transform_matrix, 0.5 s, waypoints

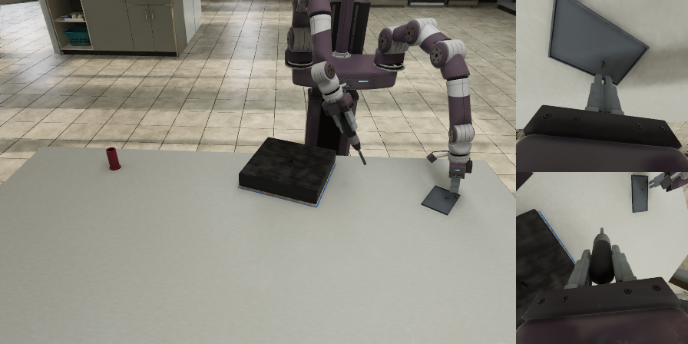R 437 -21 253, 9 48 -87, 51 73 46, 35. L 513 382 54, 6 16 -98, -93 36 0, 4. Base. Camera 1649 -280 877, -82 -4 -56, -6 100 0
right matrix: -0.854 0.512 0.090 0.437 0.487 0.728 0.483 -0.021 0.182 0.456 -0.871 0.253; gripper: 0.035
left matrix: -0.350 -0.935 0.064 0.513 -0.921 0.356 0.161 0.382 -0.174 -0.003 -0.985 0.054; gripper: 0.004
base: 0.000 0.000 0.000

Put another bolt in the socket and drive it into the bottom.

right matrix: -0.854 0.512 0.090 0.437 0.487 0.726 0.486 -0.021 0.183 0.459 -0.869 0.254; gripper: 0.025
left matrix: -0.350 -0.935 0.064 0.515 -0.921 0.356 0.162 0.381 -0.174 -0.003 -0.985 0.015; gripper: 0.007
